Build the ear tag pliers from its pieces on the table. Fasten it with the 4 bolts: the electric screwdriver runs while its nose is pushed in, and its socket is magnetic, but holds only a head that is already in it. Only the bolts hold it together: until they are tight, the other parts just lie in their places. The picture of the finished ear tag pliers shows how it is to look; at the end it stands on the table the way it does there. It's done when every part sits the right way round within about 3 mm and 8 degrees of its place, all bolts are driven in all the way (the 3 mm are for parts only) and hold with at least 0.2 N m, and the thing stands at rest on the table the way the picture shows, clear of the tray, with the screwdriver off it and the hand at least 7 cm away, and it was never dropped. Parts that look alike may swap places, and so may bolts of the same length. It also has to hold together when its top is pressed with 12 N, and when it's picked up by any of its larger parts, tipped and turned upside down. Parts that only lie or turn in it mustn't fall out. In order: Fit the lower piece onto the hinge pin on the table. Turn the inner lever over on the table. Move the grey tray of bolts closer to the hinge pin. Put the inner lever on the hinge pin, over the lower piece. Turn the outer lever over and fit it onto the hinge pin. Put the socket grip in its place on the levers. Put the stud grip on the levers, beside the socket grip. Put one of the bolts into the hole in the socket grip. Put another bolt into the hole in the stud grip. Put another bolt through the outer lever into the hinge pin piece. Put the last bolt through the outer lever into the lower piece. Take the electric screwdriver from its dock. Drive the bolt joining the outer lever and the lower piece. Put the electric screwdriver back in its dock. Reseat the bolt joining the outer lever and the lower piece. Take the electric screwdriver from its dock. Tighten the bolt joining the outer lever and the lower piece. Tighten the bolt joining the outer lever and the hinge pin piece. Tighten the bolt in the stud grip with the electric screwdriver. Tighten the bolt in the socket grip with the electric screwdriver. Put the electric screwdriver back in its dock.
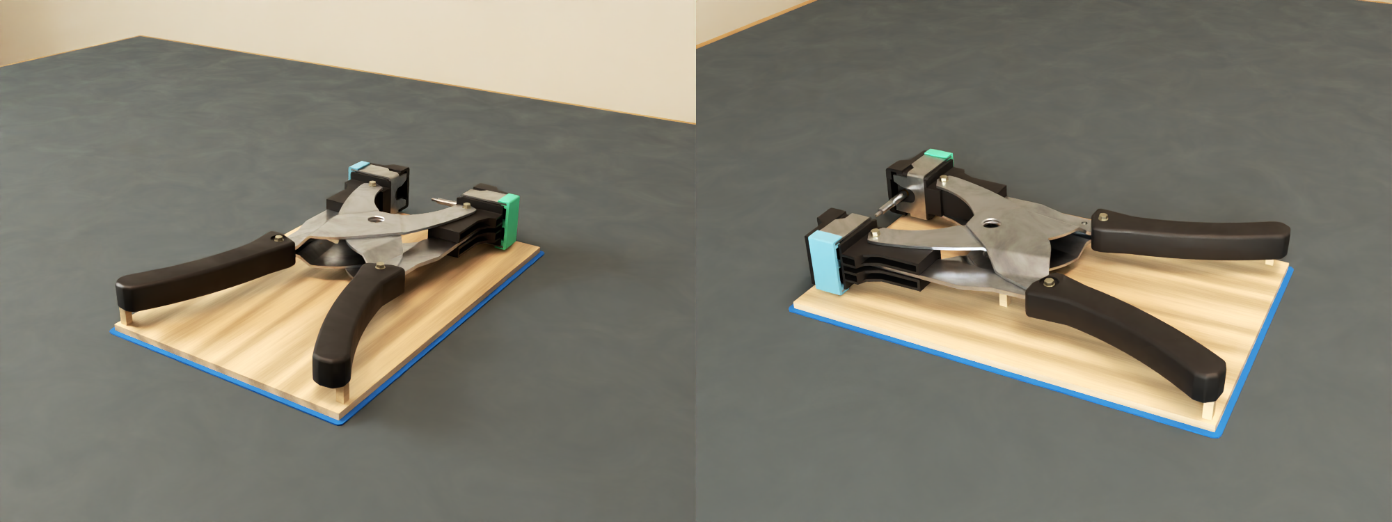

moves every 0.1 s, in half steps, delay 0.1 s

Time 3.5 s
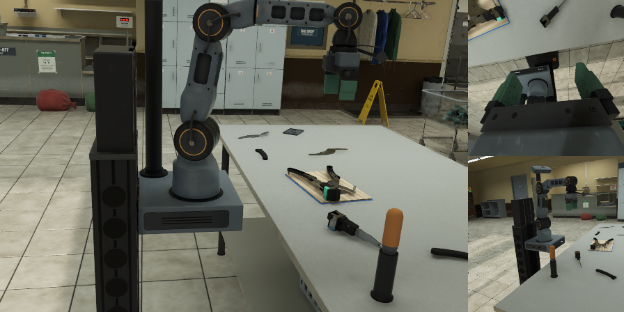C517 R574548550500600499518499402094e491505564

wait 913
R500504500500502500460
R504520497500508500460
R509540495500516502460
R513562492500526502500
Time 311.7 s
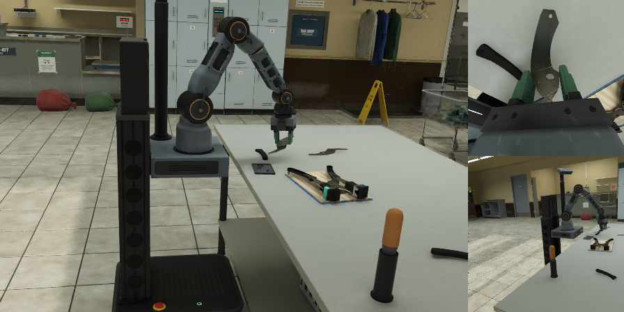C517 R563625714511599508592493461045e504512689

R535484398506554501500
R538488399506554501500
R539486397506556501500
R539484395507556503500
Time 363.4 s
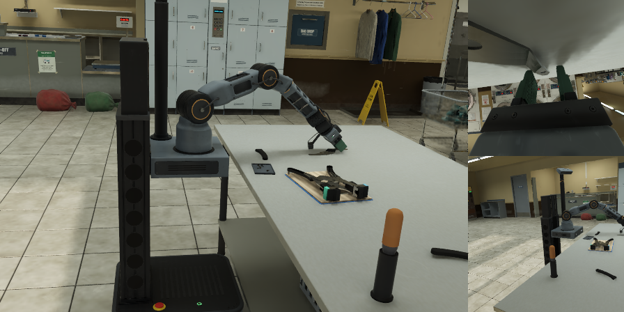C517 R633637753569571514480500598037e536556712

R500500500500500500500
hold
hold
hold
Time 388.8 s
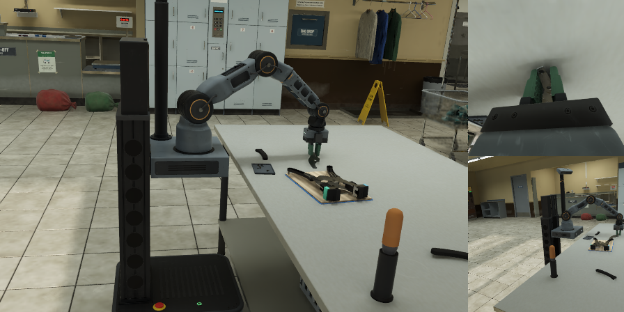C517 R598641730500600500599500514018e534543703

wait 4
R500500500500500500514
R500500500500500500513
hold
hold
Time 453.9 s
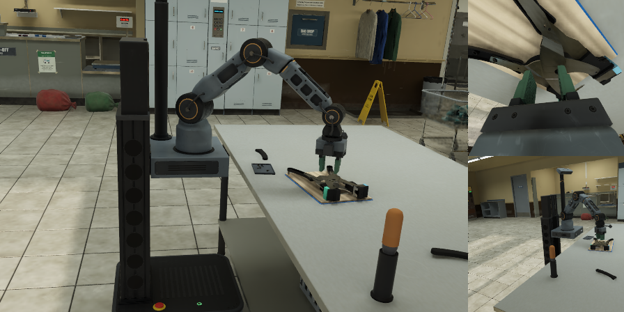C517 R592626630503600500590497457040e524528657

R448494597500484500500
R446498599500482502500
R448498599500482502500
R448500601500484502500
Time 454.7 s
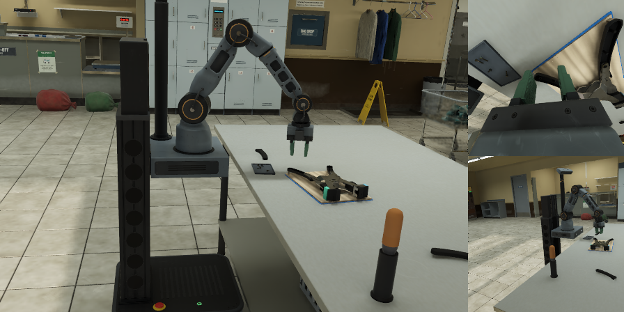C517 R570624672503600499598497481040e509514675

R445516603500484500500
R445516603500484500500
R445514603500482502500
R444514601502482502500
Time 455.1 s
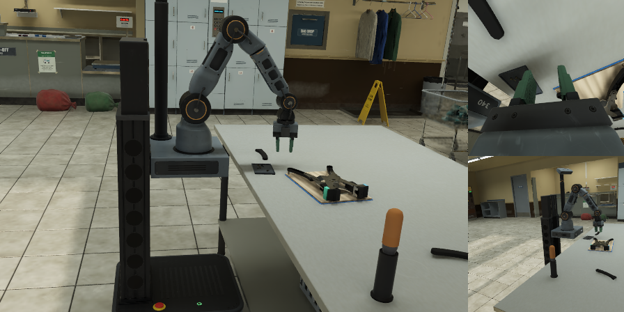C517 R558627693503600499600497493040e504511683

R444516599502484500500
R450518588502486500500
R459518577500488502500
R472518557500490502500
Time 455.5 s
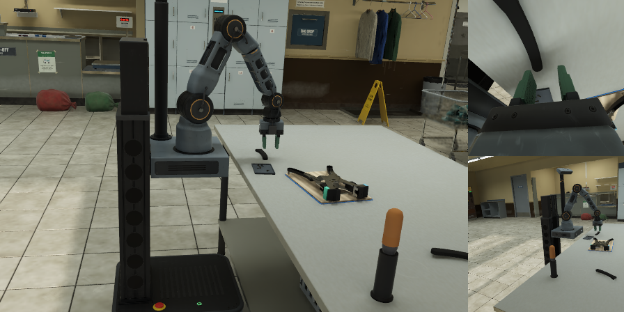C517 R547630713503600500600497505040e501511691

R484518539
R493512519502498500500
hold
hold
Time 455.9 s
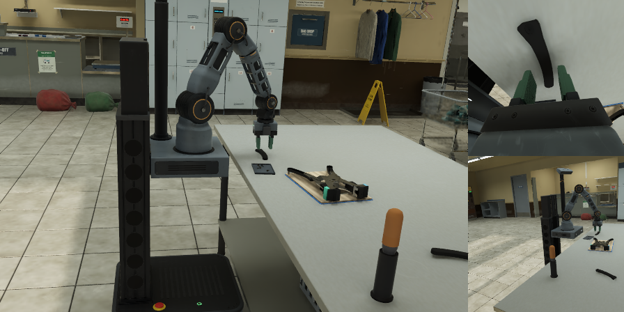C517 R543633722502600500600498510040e502513696

hold
hold
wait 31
R500504500
R502510500
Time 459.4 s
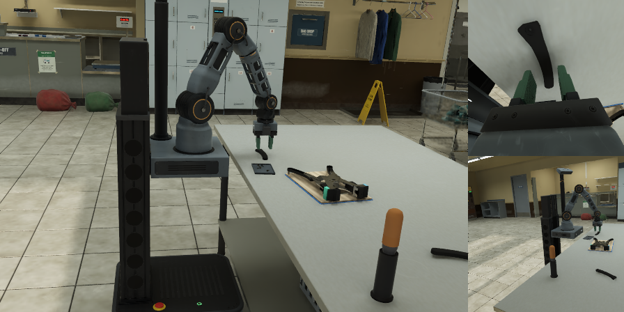C517 R543633722502600500599498510040e502513696

R502518498500498500500
R504526497
R504528497500500498500
R504526497
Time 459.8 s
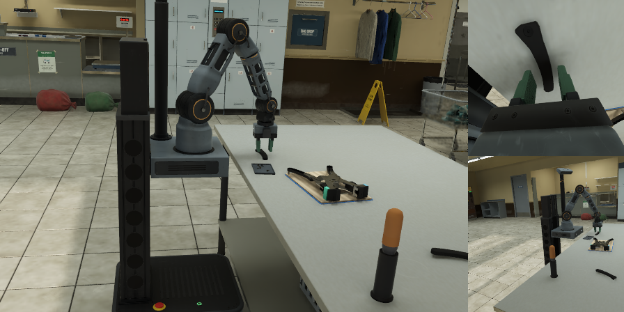C517 R543637722502600501599498511040e504514697

R502518498
R500512500
R500506502
hold
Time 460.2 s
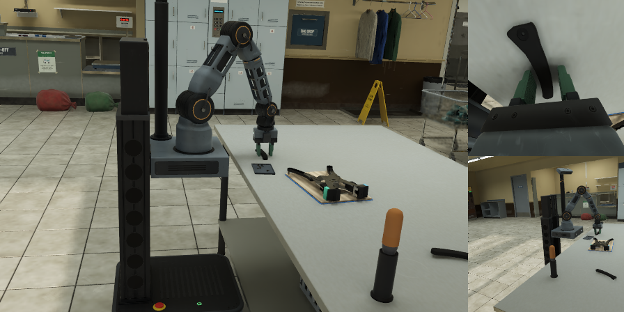C517 R543641721503600500599497510040e507517699

hold
R500500500500500500460
hold
hold
hold
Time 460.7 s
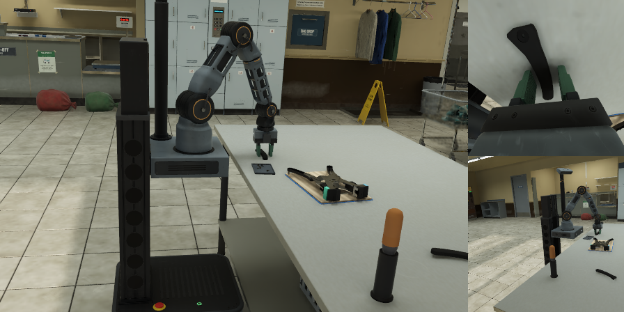C517 R543641722503600500599497510038e508517699

hold
hold
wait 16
R500498500
R500492498
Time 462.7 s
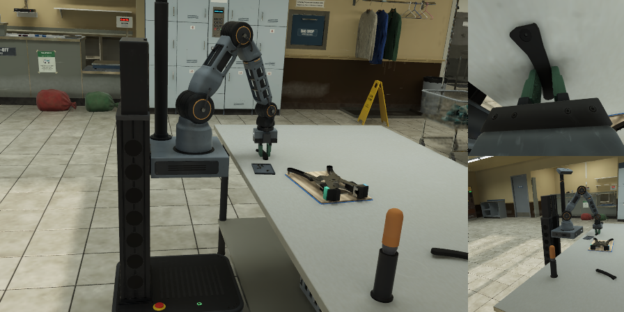C517 R543641722503600500599497510022e508517699

R503484495500504500500
R509476491500512500500
R516474485500526500500
R525476476498540500500
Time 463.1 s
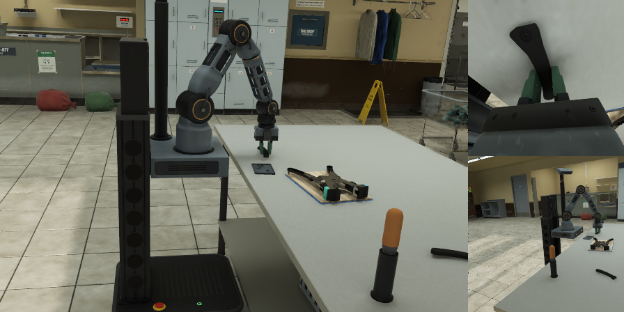C517 R545638720503600500600497504022e506515697

R533480467498554500500
R540482458498564500500
R544486455498570498500
R546488455496572499500
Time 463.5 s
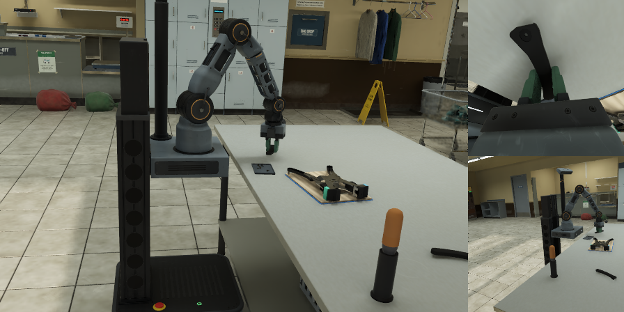C517 R552633713503600498593497464022e506514693

R546490453496572499500
R546490453495570497500
R544488453495570497500
R542486455495570497500
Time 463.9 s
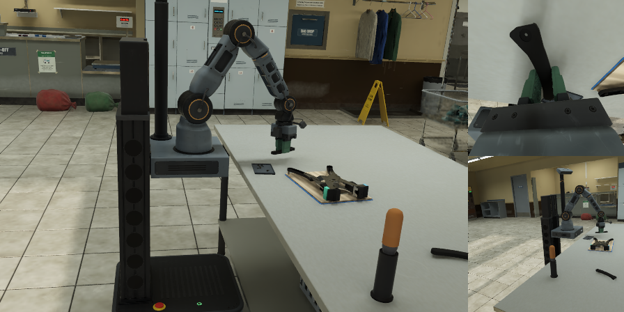C517 R561631703502600494563494423022e509515689

R544486455495572497500
R544486457495572495500
R546486457495572495500
R544486455495570495500
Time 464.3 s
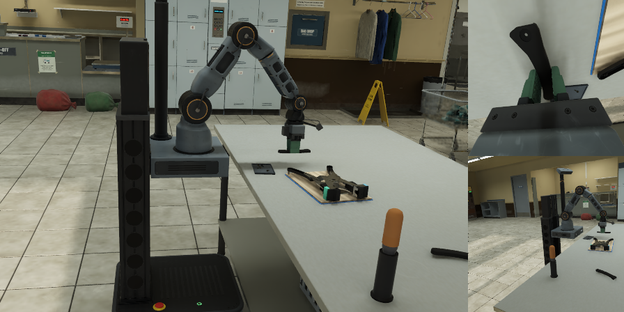C517 R570628694501600490516490402022e513517686

R544486453495570495500
R544488453495572493500
R544490453493572493500
R542490453493570493500
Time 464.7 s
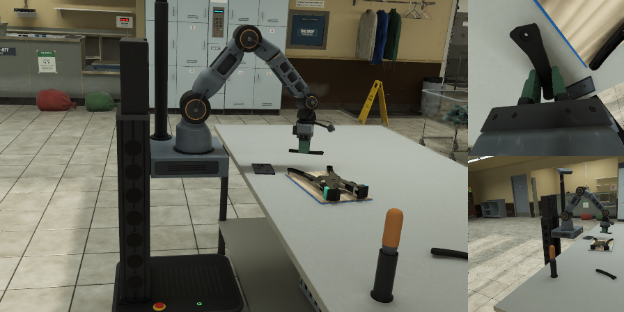C517 R580626684500599487465488407022e517519683

R542490453493570491500
R540492456493570491500
R540494458493570491500
R542494457493570491500
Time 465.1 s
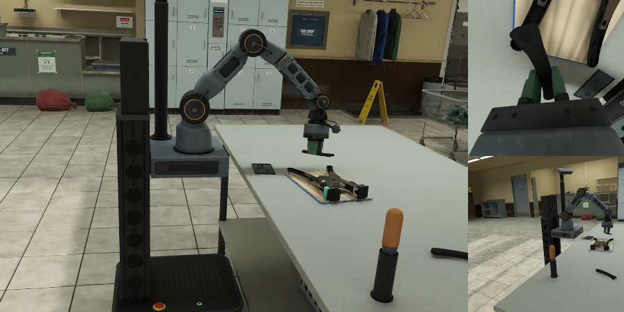C517 R588624675498598483423487437022e522522680

R542496455490570489500
R542500457490568489500
R539506462491564491500
R530514469493552491500
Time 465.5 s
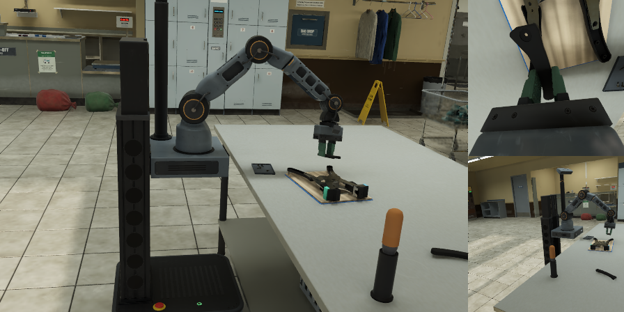C517 R596623667496598479403491477022e528528677

R521522479495538493500
R514522488497524494500
R507518493498512498500
R501510496
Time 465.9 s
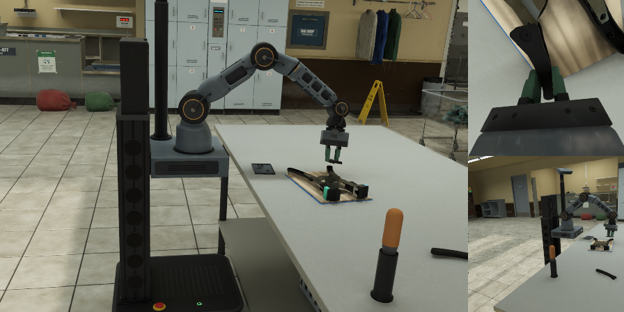C517 R601627662494597477400495508022e533533675

hold
R500500500
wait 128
R500504500
R500508500
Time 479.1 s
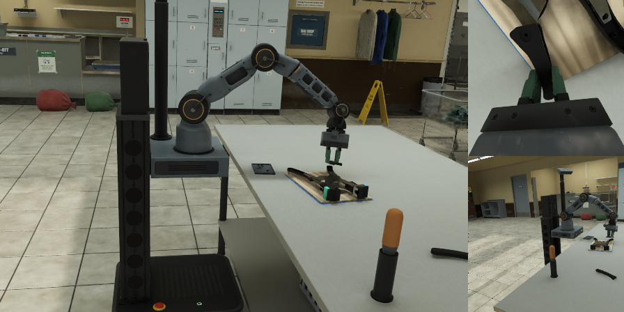C517 R601628661493597476400495509022e533534675

R500510500
R500508500
R500506500
R498506500
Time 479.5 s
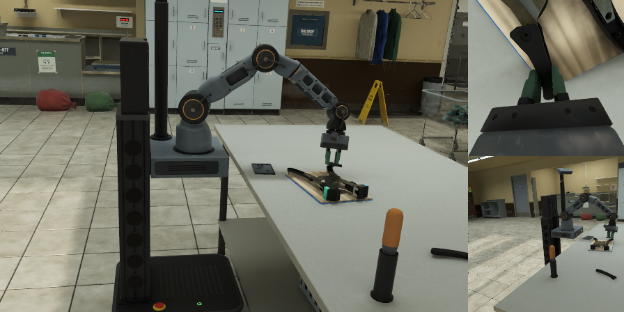C517 R602630661494597476400495509022e534535675

hold
R500504500
R502504500
R504504499
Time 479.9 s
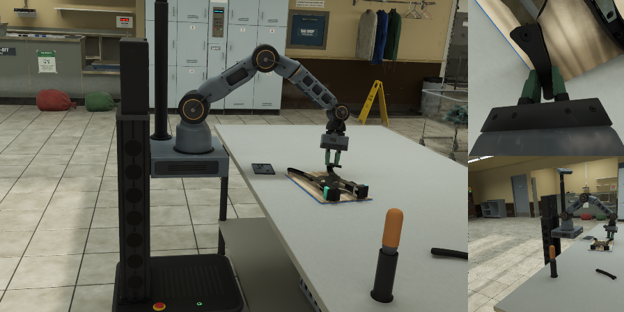C517 R601630661494597477400496509022e534535675

R504504497
R502504498
R499504496
R497504496
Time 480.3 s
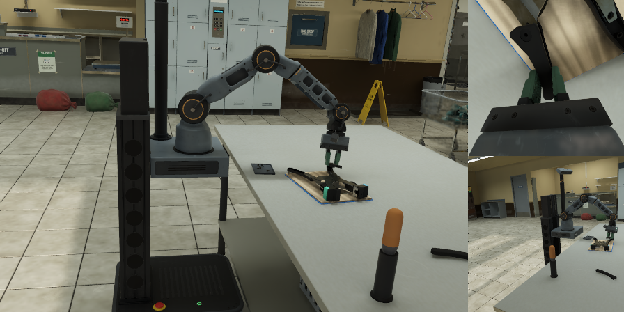C517 R602630661493597477400495508022e534536675

R497506494
R499506492
R499508490502500502500
R497512490510500499500
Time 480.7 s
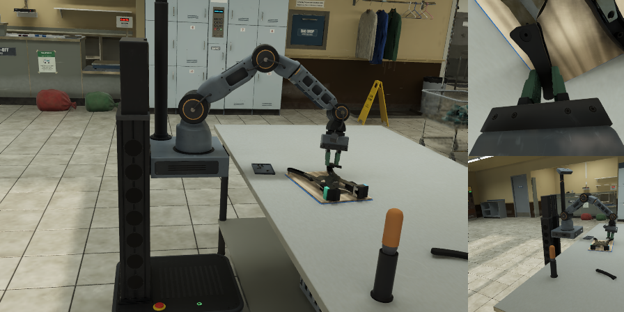C517 R601630661494597478400496508022e534535674

R497514492514500498500
R499514494512500498500
R501514494512498498500
R502514498510498497500
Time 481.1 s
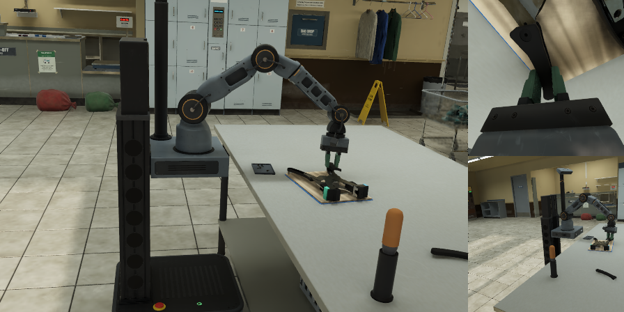C517 R601632661495599487400496508022e534535672

R502514498510496497500
R502514498508496499500
R501514496504498499500
R499512496500500500500
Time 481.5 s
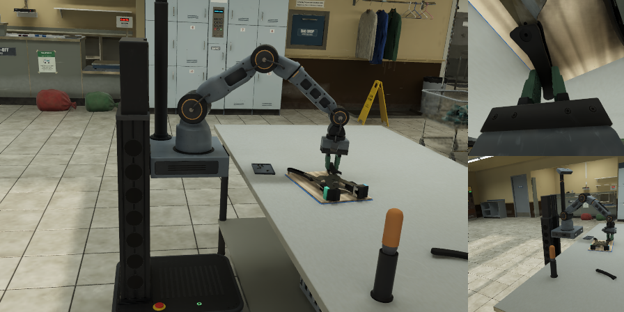C517 R602633661497600498400497505022e534535669

R499512496498504500500
R498512498498506500500
R498512498498508500500
R496512499498508500500
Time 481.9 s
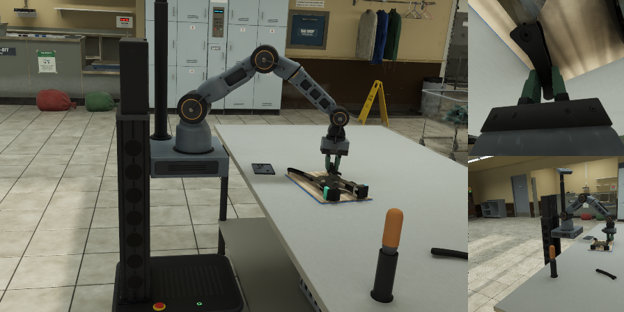C517 R602633661498600500400498506022e534535669

hold
R498512498500500500500
R500512498500496502500
R502514498500492502500
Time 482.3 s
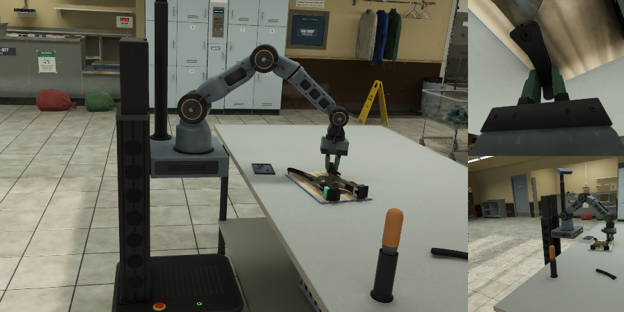C517 R602633661499600500400499510022e533535669

hold
R500514498500500500500
hold
hold
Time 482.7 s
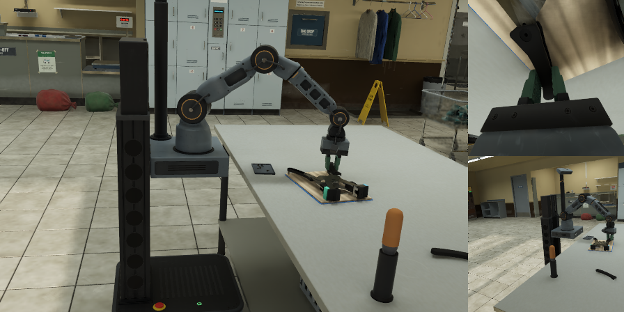C517 R602633661498600501400498507022e534535669

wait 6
R500512498
R500510498498500500500
R500506498494500501500
R500500498490500501500
R498492500486500502500
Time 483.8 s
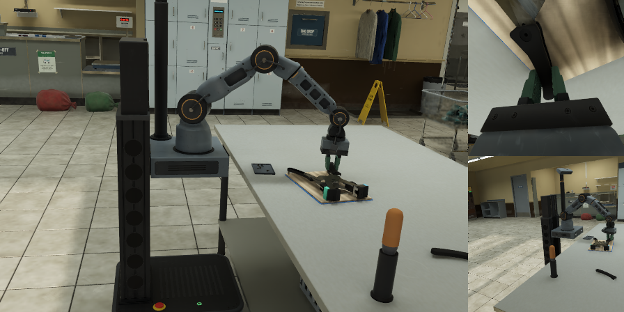C517 R602633661498600500400498507022e534535669

R496488501480500503500
R497484505479500505500
R499484504479500505500
R501484504480500503500
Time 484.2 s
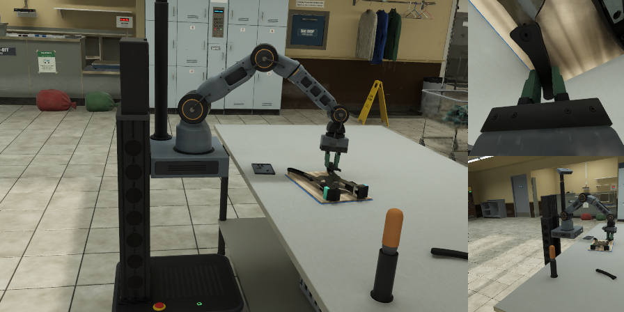C517 R601631661495599487400496508022e533534672

R500486502484500502500
R500490500488500502500
hold
hold
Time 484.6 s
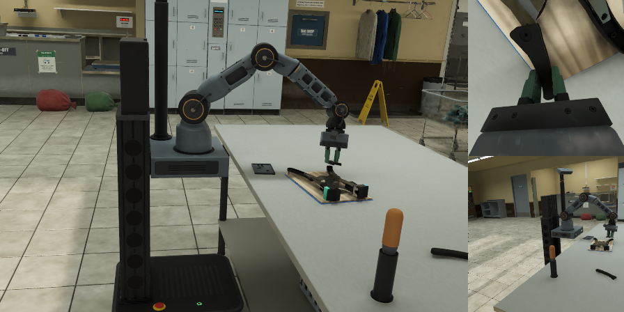C517 R601628661493597476400495508022e533534675

hold
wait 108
R500504500500500502500
R500510500
R500510500
